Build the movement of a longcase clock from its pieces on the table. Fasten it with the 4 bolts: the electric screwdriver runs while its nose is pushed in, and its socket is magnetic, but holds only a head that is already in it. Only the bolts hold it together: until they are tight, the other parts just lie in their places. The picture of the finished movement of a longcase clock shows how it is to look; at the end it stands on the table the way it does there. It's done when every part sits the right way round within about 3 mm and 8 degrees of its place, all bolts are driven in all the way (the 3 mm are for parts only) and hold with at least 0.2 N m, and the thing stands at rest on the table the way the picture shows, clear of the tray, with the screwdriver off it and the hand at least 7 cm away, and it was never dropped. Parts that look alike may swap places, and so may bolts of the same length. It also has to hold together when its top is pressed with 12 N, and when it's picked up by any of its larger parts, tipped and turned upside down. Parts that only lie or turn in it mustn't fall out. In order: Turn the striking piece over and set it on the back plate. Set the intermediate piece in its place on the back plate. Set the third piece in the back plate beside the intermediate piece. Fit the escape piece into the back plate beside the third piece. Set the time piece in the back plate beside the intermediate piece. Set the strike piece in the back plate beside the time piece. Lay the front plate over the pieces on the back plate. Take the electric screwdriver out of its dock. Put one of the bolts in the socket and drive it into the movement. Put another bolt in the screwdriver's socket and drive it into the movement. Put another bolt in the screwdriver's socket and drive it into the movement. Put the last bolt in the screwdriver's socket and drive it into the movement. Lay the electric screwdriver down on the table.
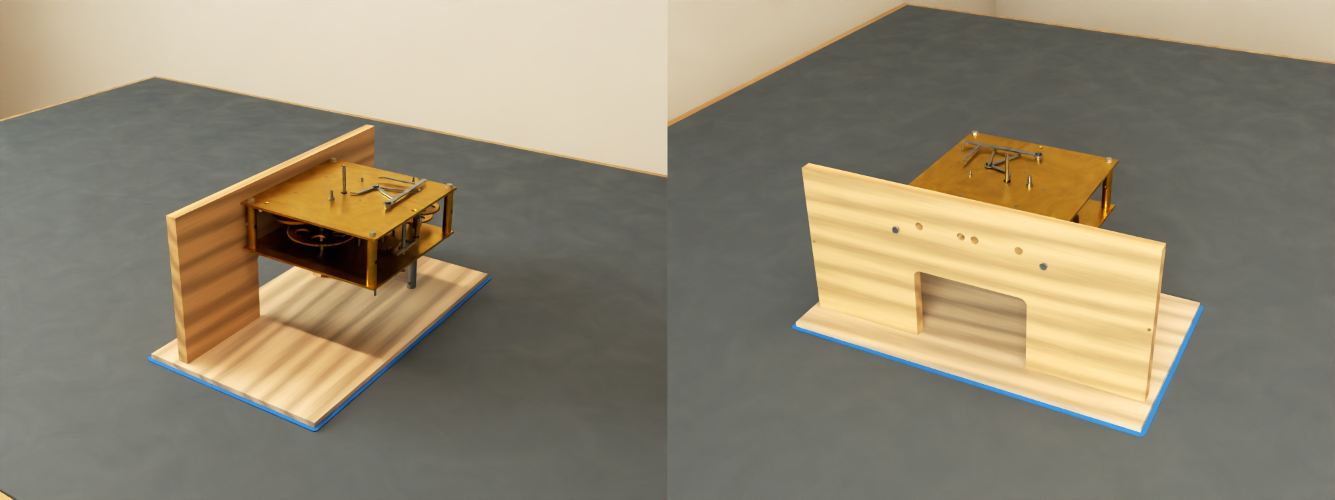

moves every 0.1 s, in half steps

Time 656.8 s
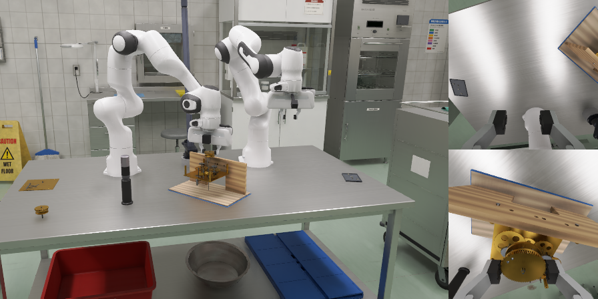C516 R487627681499600500594501467049e398510721 L572586674501600500400501497038e515512778

hold
R501498499
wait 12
R500500500
R500512500
R500524500
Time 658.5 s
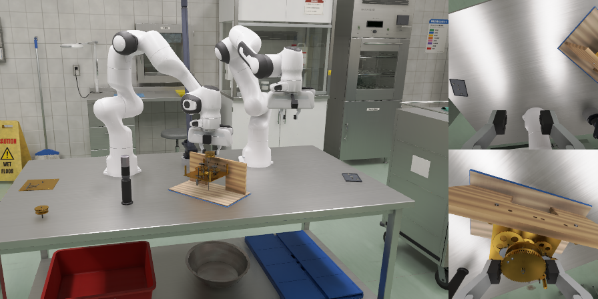C516 R487628681499600500594501467049e399510721 L572586674501600500400501497038e515512778

R499534501501502499500
R499536501
R496532504500502500500
R494526508497500503500
R494516511496500504500
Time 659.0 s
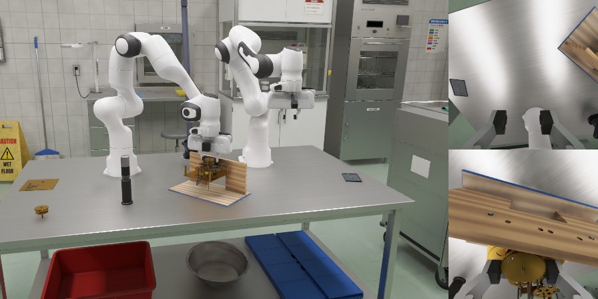C516 R486636681499600500594501466049e403512718 L572586674501600500400501497038e515512778

R491510511496500504500
R496502507497500503500
hold
R500500500
hold
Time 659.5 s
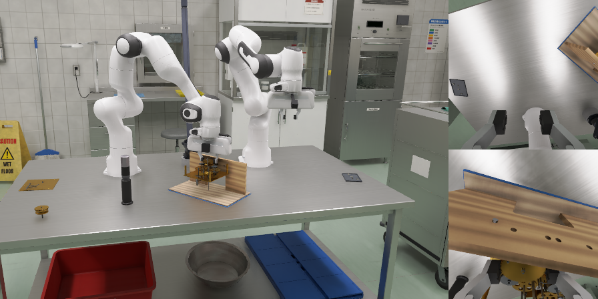C516 R485638683497600498594503466049e403512718 L572586674501600500400501497038e515512778

hold
R500498500
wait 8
R500500500
hold
R500502500
R500502500
hold
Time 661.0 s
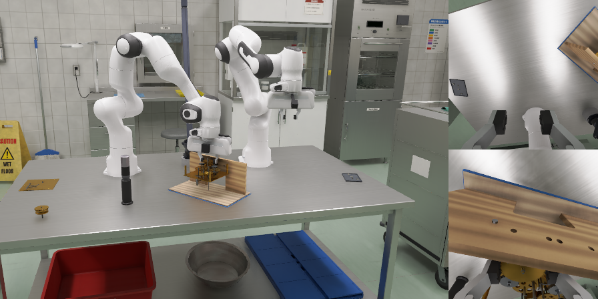C516 R485639683497600498594503466049e403512718 L572586674501600500400501497038e515512778

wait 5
R500500500
hold
hold
hold
R499500499
hold
hold
hold
hold
R501500499
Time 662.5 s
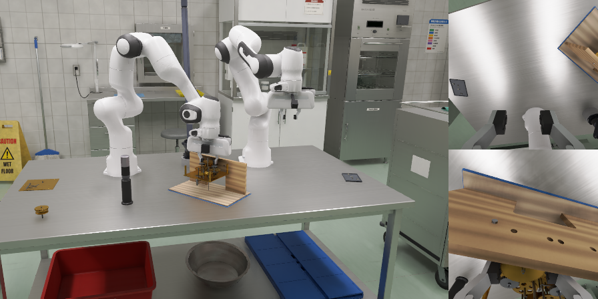C516 R485639683497600498594503466049e404513717 L572586674501600500400501497038e515512778

hold
R501500501
hold
hold
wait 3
R499500501
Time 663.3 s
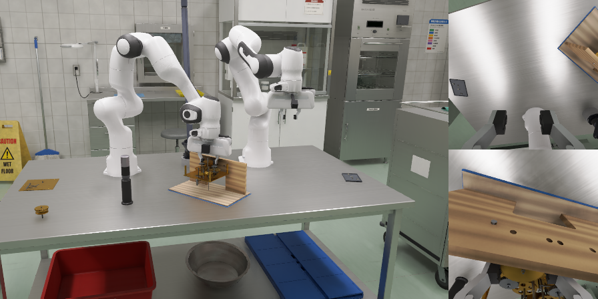C516 R485639683497600498594503466049e404513717 L572586674501600500400501497038e515512778

hold
R500500500
hold
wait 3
Re493500487
hold
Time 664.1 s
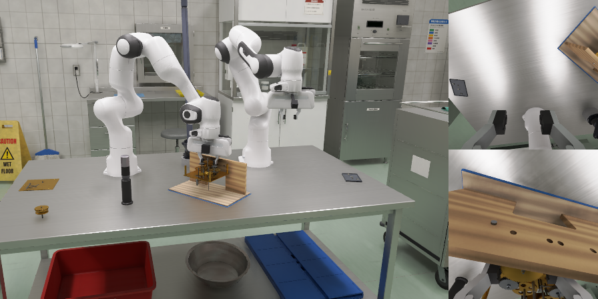C516 R485639683497600498594502466049e403513716 L572586674501600500400501497038e515512778

hold
R500498500
hold
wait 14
R499500499
R497500497
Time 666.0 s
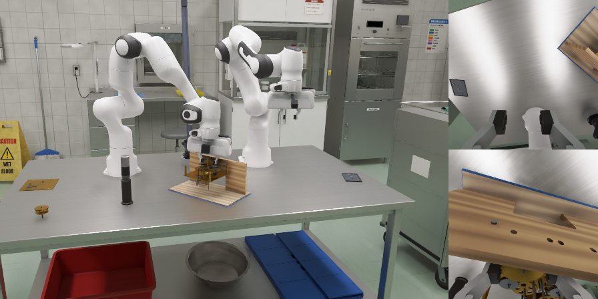C516 R485639683497600498594502466049e403513716 L572586674501600500400501497038e515512778

hold
R497498497
hold
hold
hold
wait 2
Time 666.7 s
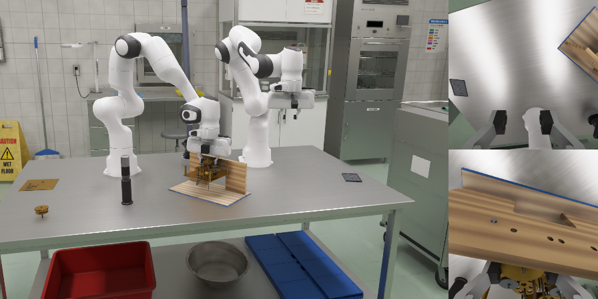C516 R485639682497600498594502466049e403513716 L572586674501600500400501497038e515512778

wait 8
R499498501499498501500
R500500503497498500500
hold
hold
hold
hold
hold
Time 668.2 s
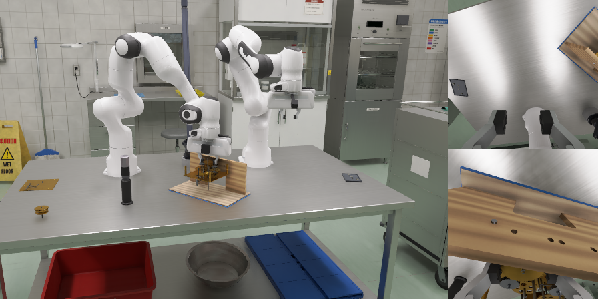C516 R485639683497600497594501467049e403513716 L572586674501600500400501497038e515512778

hold
hold
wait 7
R500500500500500500514
hold
R500500500500500500503
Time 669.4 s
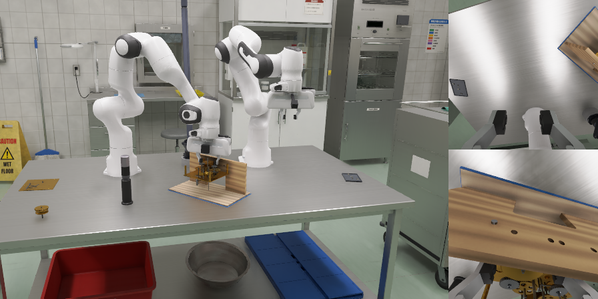C516 R485639683497600497594501467063e403513716 L572586674501600500400501497038e515512778

hold
hold
hold
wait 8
R500496500
R500488500
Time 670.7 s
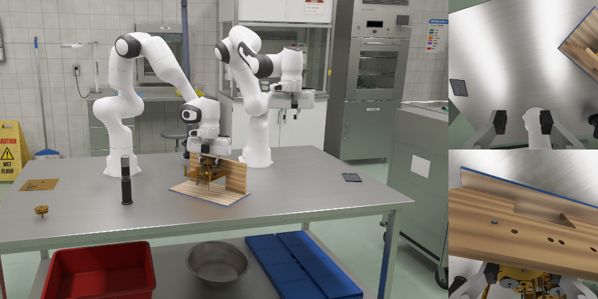C516 R485639683498600497594501467055e403513716 L572586674501600500400501497038e515512778

R500478500
R500468500
R501464501
R501468501
R501478501501500501500
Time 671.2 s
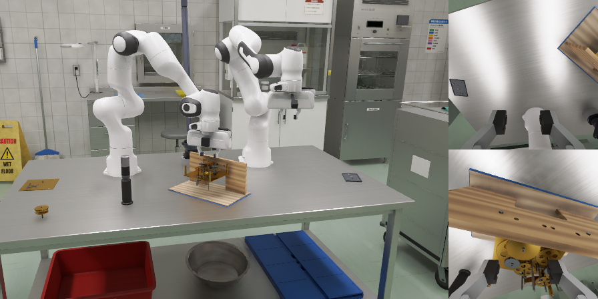C516 R485631683498600497594501467055e399510720 L572586674501600500400501497038e515512778

hold
hold
hold
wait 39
R494494497500502500460
R485482492500504500460
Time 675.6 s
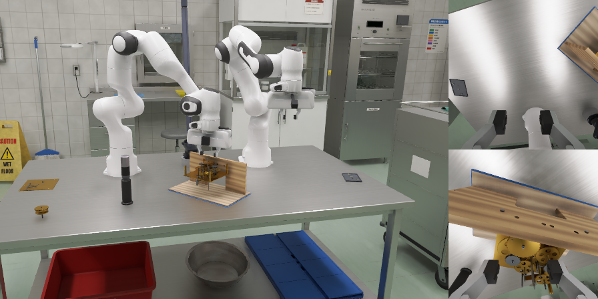C516 R485630683497600497594502466055e398510721 L572586674501600500400501497038e515512778

R469468482500508500460
R450454473501514499500
R432448465501520499500
R419450458500524500469
R411460452501528501500
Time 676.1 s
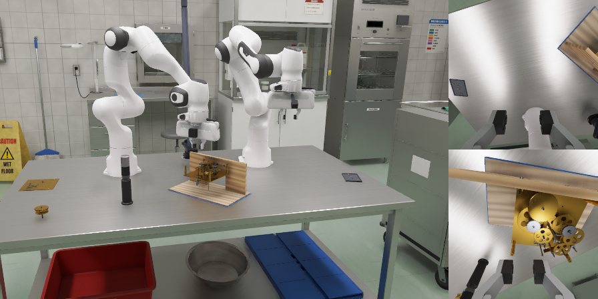C516 R471619676498600498589501454015e387506731 L572586674501600500400501497038e515512778

R407468450501530501500
R404476447500530500500
R403480446500528500500
R401484444500528500500
R403486446500530500500
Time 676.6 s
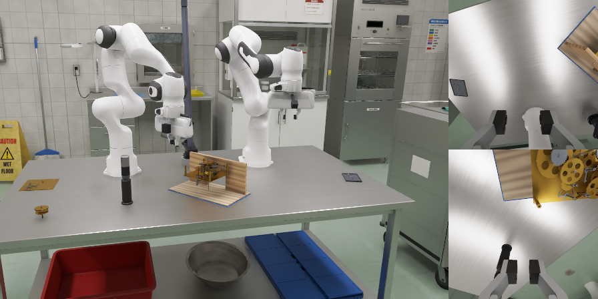C516 R447613662499600499574500433013e376505740 L572586674501600500400501497038e515512778

R404492447499530501500
R406494446500530503500
R404496444501530501500
R403498446500530500500
R401500447500528500500
